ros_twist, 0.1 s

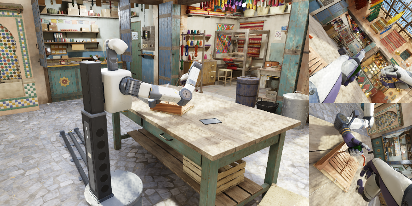R 659 -140 243, 47 17 -86, -34 94 0, 1, tips 17 35 106, 18 59 108, 6 43 74, -10 40 66, -21 39 60. L 604 -53 198, 66 -71 23, -69 -70 -19, 0, tips 67 -94 79, 21 -44 86, 5 -35 77, -11 -32 73, -28 -43 76. Base. Camera -670 -1299 609, 62 73 -28, 76 -64 -1

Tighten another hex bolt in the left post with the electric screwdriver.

right_twist: {linear: {x: 0.000, y: 0.000, z: 0.000}, angular: {x: 0.00, y: 0.00, z: 0.00}}
right_gripper: {position: 0.001}
right_thumb: {thumb_x: 0.000, thumb_y: 0.000, thumb_z: 0.000}
right_index: {index_x: 0.000, index_y: 0.000, index_z: 0.000}
right_middle: {middle_x: 0.000, middle_y: 0.000, middle_z: 0.000}
right_ring: {ring_x: 0.000, ring_y: 0.000, ring_z: 0.000}
right_little: {little_x: 0.000, little_y: 0.000, little_z: 0.000}
left_twist: {linear: {x: 0.022, y: -0.054, z: 0.050}, angular: {x: 0.00, y: 0.00, z: 0.00}}
left_gripper: {position: 0.000}
left_thumb: {thumb_x: 0.000, thumb_y: 0.000, thumb_z: 0.000}
left_index: {index_x: 0.000, index_y: 0.000, index_z: 0.000}
left_middle: {middle_x: 0.000, middle_y: 0.000, middle_z: 0.000}
left_ring: {ring_x: 0.000, ring_y: 0.000, ring_z: 0.000}
left_little: {little_x: 0.000, little_y: 0.000, little_z: 0.000}
cmd_vel: {linear: {x: 0.000, y: 0.000}, angular: {z: 0.00}}
